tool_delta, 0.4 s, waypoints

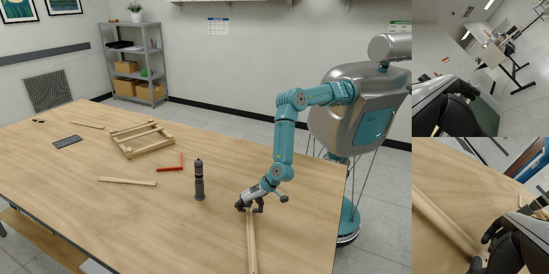R 157 753 720, 0 100 0, -100 0 9, 15, tips 17 26 105, 17 69 106, 7 44 71. L 1263 499 814, 0 91 -42, 0 42 91, 96, tips 15 12 123, 21 -106 124, 4 -106 125. Base. Camera 761, -1 49 87, 100 2 0

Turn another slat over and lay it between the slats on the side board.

R500500519500500500507t500495501i499505502m500500504 L500500500t500500500 B500500500
